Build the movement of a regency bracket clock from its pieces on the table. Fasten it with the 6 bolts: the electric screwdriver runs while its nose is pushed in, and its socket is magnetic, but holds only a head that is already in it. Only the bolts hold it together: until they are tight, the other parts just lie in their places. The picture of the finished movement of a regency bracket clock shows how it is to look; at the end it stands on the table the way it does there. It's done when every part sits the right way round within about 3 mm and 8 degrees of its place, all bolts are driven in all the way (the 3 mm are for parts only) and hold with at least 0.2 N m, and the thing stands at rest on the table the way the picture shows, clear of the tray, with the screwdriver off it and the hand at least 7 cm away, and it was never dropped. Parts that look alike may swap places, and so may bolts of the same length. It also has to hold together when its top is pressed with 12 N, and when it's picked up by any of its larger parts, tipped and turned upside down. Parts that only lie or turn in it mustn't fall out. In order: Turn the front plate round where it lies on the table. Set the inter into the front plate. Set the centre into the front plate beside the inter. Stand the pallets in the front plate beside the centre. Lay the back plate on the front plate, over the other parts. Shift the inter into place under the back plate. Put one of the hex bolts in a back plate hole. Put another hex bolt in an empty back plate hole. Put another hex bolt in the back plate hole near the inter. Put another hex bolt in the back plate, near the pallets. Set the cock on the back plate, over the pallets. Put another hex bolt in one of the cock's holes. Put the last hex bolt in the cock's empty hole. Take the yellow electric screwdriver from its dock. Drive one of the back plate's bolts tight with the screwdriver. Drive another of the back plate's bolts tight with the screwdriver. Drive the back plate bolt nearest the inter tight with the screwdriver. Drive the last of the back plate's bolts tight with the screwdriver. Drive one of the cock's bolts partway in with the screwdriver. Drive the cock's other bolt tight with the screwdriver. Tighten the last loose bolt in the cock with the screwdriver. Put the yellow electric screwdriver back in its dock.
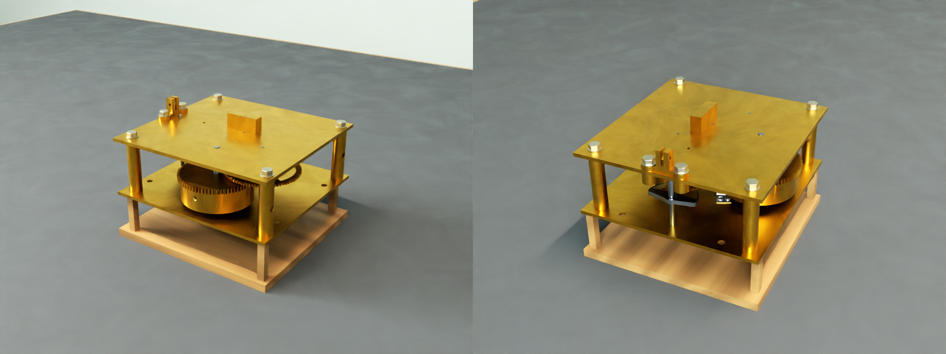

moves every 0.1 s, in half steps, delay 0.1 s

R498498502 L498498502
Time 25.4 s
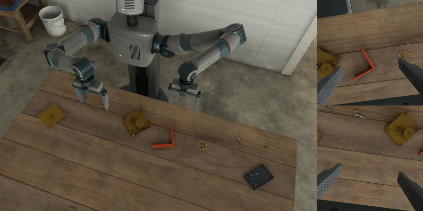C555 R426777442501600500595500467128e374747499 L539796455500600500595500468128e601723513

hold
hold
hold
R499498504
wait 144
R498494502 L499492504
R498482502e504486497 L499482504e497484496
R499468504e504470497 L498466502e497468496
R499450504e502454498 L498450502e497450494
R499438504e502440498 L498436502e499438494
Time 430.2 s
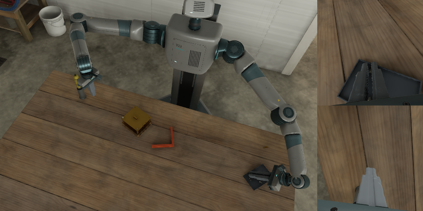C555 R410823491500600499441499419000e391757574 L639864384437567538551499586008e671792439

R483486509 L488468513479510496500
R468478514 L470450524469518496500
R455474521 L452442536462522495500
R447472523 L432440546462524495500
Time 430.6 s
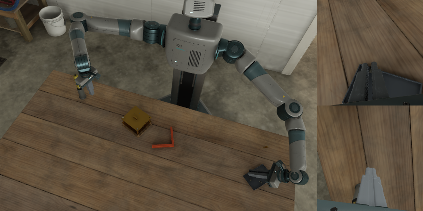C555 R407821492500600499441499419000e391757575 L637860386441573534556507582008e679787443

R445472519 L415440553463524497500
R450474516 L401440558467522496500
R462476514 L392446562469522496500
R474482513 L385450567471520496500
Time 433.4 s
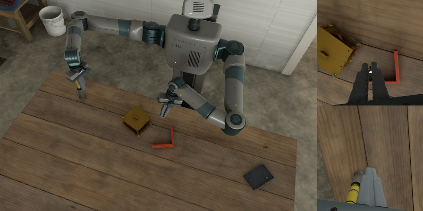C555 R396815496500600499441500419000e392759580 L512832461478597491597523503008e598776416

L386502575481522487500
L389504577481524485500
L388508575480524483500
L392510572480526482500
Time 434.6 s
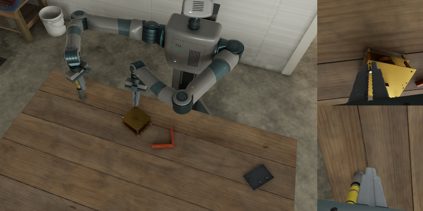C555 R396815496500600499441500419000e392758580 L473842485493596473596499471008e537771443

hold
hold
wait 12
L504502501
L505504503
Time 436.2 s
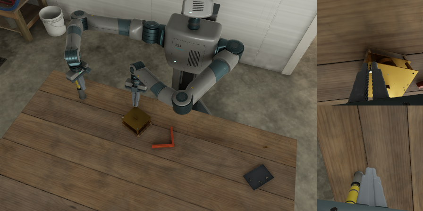C555 R396815496500600499441500419000e392758580 L473843485492596473596500471008e537773444

L505506503
L503506504
hold
L500502500
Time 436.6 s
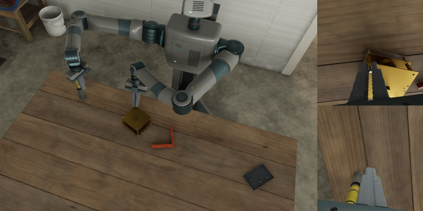C555 R396815496500600499441500419000e392758580 L473844485492596473596500471008e538773444

hold
L502500498
L502500498
Le496494503
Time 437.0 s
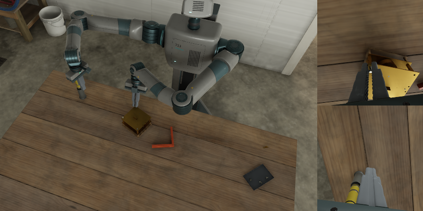C555 R396815496500600499441500419000e392758580 L473844485492596473596500471008e538774444

L502500502492500502500
L503500504485500505500
L503502504479500506500
L503502504477500509500
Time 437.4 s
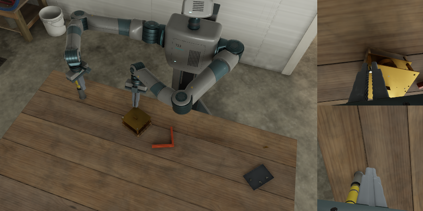C555 R396815496500600499441500419000e392758580 L473844485492595470596499471008e537773444

L503502504479500506500e480518522
L503502504481500506500e486544523
L502500502486500503500
hold
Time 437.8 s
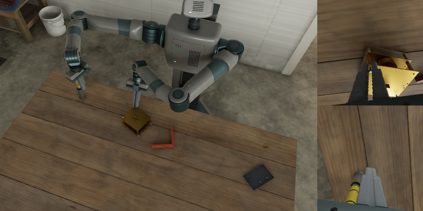C555 R396815496500600499441500419000e392758580 L473845485488591459596500471008e534774448

hold
hold
L502498502
hold
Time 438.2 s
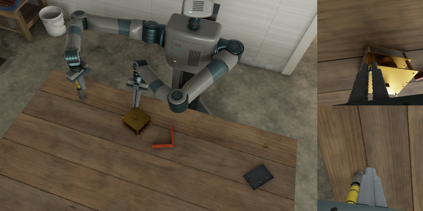C555 R396815496500600499441500419000e392758580 L473845485488589456596499471008e533777449

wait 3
L502498502500500502515
L502498502500500502506
hold
hold
L502490502
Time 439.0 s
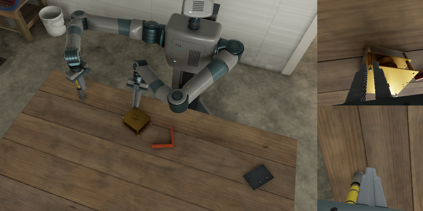C555 R396815496500600499441500419000e392758580 L473845486487589456596500471014e533777449

L502476502e498498500
L502462502
L502456502
L502462502
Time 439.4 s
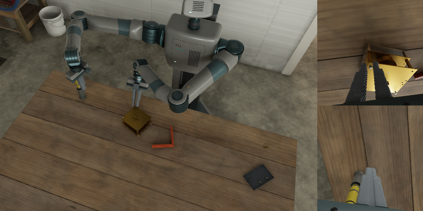C555 R396815496500600499441500419000e392758580 L473843486487589456596500471014e533777449

hold
hold
hold
hold
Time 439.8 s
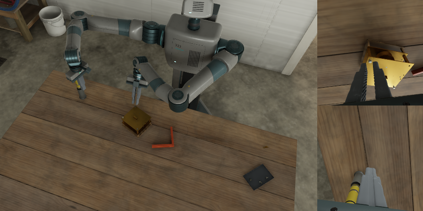C555 R396815496500600499441499419000e392758580 L473838486487589457596500471014e533775448

hold
hold
hold
hold
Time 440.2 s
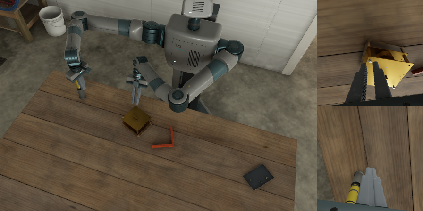C555 R396815496500600499441500419000e392758580 L473838486487589456596500471014e533775448

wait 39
R494498503
R479500508
R456500515
R433498523
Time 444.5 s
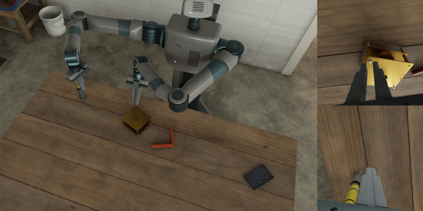C555 R394815496500600499441500419000e392758580 L473838486487589456596500471014e533775448

R422498528
R422498528
R434498525
R449496520 L504498499
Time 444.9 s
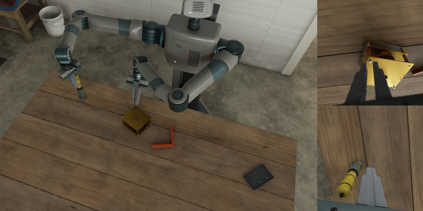C555 R382816500501600499441500419000e392759584 L473838486487589456596500471014e533775448

R466496515
hold
R493498505
hold
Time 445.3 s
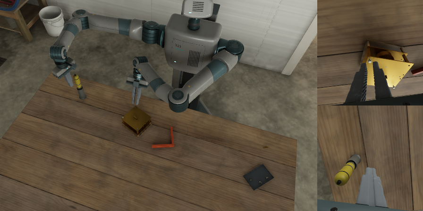C555 R376815502500600499441500419000e393760585 L473838485487589456596500471014e533775448

hold
hold
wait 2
B500506500
B500518499
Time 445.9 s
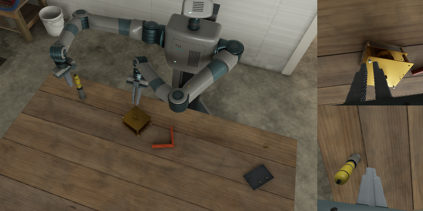C555 R376816502500600499441500419000e393760585 L473838485487589456596500471014e533775448

L504496501500500500500 B500534499
B500548499
B500557499
B500559498
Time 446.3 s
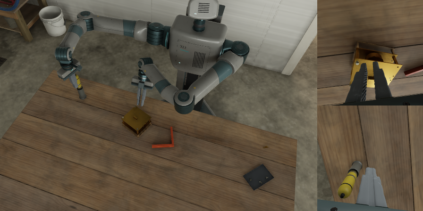C555 R387816499500600499441500419000e404760582 L483838482487589456596499471014e544775444

L500500502 B501554498
B501544499
B500529500
B499513500
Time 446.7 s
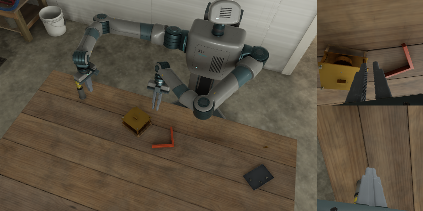C555 R409815492500600499440499420000e425760575 L505838475487589457596500470014e564775437

hold
hold
hold
hold
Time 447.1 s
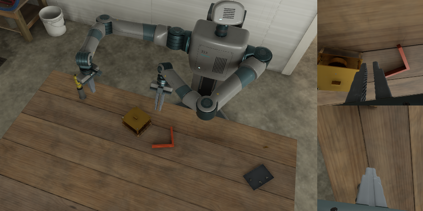C555 R410816492500600499440500420000e428760574 L507838474487589456595499470014e567775437

hold
hold
hold
hold
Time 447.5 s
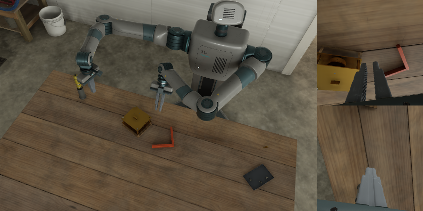C555 R411815491500600499440499420000e428760574 L508838474487589457596500470014e568775436

hold
hold
hold
hold
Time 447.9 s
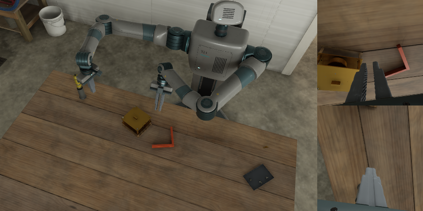C555 R411816492500600499440500420000e428760574 L508838474487589457596499470014e568775436

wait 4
L502498502500500500503
L515500491504498501500e513486485
Re500500498 L534502475511496502495e537474458
L562506453517494505500
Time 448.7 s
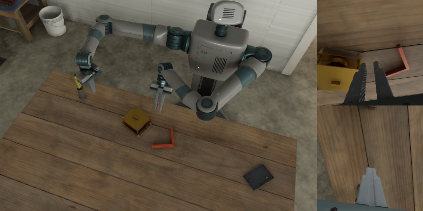C555 R411816491500600499440500420000e428759574 L508838474487589457596500470017e568775436

L590510438524492506500
L604510427528492507500e636518396
Re500500498 L607512424530490506500
L605510420529490504500
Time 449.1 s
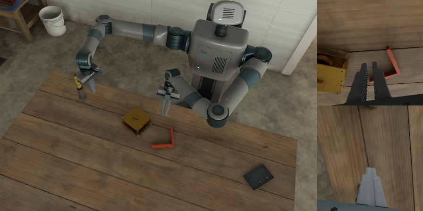C555 R411816491500600499440499420000e428760574 L519840465486593466596505474012e583774423

L602504417529490504500
L603504414529490502500
L605506410527490503500
L607510412527490503500
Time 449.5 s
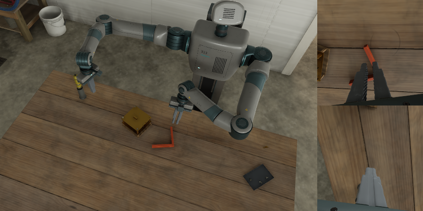C555 R411816492500600499440500420000e428760574 L535841452484597481597512481012e610777409

L609512413525490503500e681536477
L610510415525490503500
L612506415525490501500
L609502413525490501500
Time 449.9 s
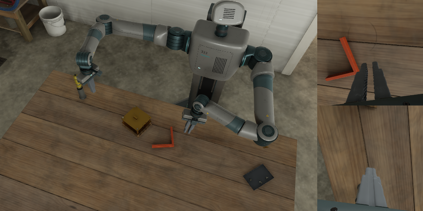C555 R411816491500600499440500420000e428760574 L552843438483598495598516488012e639782404

L607500412527492501500
L607500410527492501500
L607502410527492501500
L609504409524490499500
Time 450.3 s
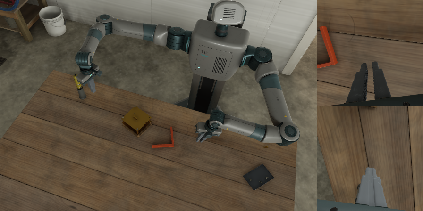C555 R411816491500600499440499420000e428760574 L569843424483598508598518495012e665783405

L609502411524490499500
L609502413526490499500
L610504415526490499500e570492525
L610506415528490499500
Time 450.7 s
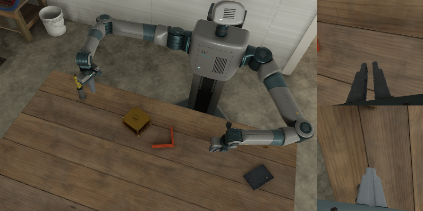C555 R411816491500600499440499420000e428760574 L586844409482596521598518503012e682782410

L609508413528490499500
L610510415528490499500
L612512417530490496500e513492504
L612514417530490496500
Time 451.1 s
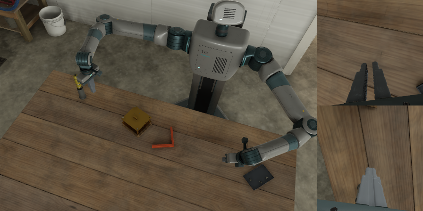C555 R411816491500600499440499420000e428759574 L603846395481591536598516511012e690782414

L612514415532490496500
L605516420534490495500
L596518428533490493500
L586520440533492493500
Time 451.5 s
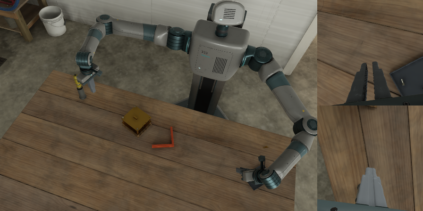C555 R411816491500600499440499420000e428760574 L621848382480584550597512519012e689782413

L571520456529494492500
L557518468525494493500
L547520479523496493500e391508473
L542522486519496494500
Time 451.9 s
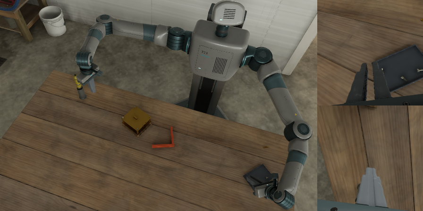C555 R411816491500600499440499420000e428760574 L633851373479574564597506525012e677784409

L536532495515498493500e384510480
L529538502
L517542513503500495500e454512495
L505534517
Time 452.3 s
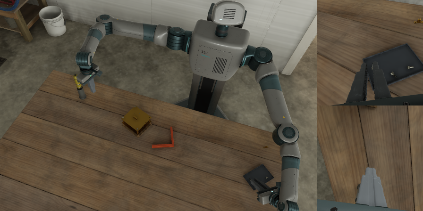C555 R411816491500600499440499420000e428760575 L639856371479568571596501528012e661786406

L500524518
hold
hold
hold
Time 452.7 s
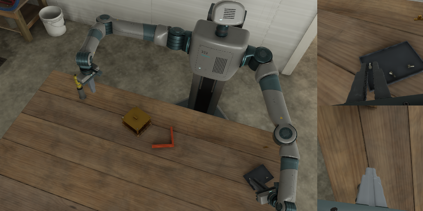C555 R411815492500600499440499420000e428760575 L639861373480568571596500528012e662786406

hold
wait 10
L499502506
L498506511
L497510515
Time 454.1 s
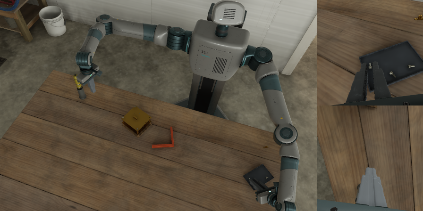C555 R411816491500600499440500420000e428760575 L639861373480568571596500528012e663786406

L497510517
L495512517
L497510517
L498508513500502502500
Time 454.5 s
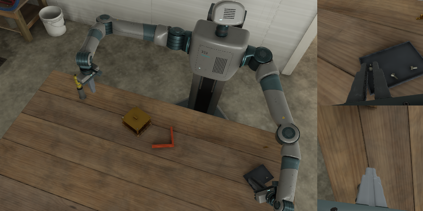C555 R411816491500600499440500420000e428760575 L638863375480568571596499528012e666787407

hold
L500504508
L500504508500500500488
hold
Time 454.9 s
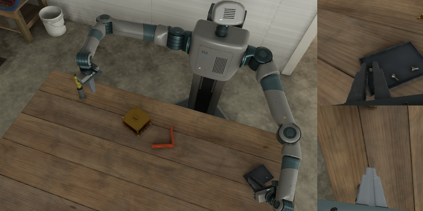C555 R411816491500600499440499420000e428760575 L638863376480568571596500527012e667787407

hold
hold
hold
hold
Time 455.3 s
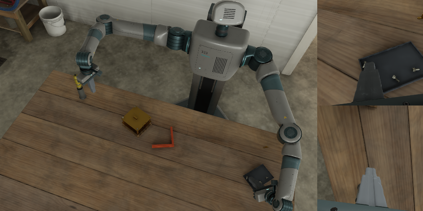C555 R411816492500600499440500420000e428760575 L638864377480568571596500528000e668787407

hold
hold
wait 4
L502498502500500500516
hold
